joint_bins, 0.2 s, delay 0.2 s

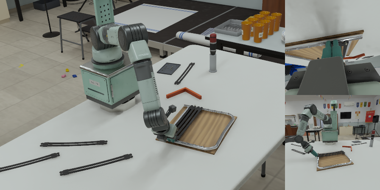R joints 22 68 -3 83 37 59 25, 463 -127 36, -13 57 -81, -97 -23 0, 6. Camera 1361 -1194 1006, -62 63 -47, 74 67 -8

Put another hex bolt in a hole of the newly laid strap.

128 128 128 128 128 128 128 9
